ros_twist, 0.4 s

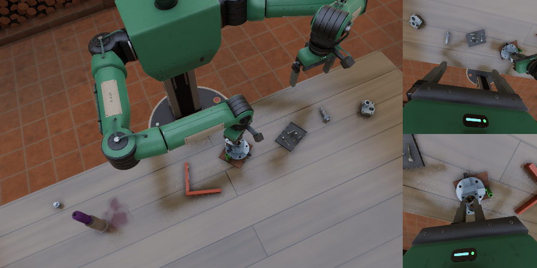R 480 67 99, -1 0 -100, 48 -88 0, 18. L 472 320 318, 0 0 -100, 0 -100 0, 110. Camera 897 -158 1062, -45 10 -88, 39 92 -9

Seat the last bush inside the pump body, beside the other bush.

right_twist: {linear: {x: -0.001, y: 0.003, z: 0.002}, angular: {x: 0.01, y: -0.01, z: 0.20}}
right_gripper: {position: 0.000}
left_twist: {linear: {x: 0.000, y: 0.000, z: 0.000}, angular: {x: 0.00, y: 0.00, z: 0.00}}
left_gripper: {position: 0.110}
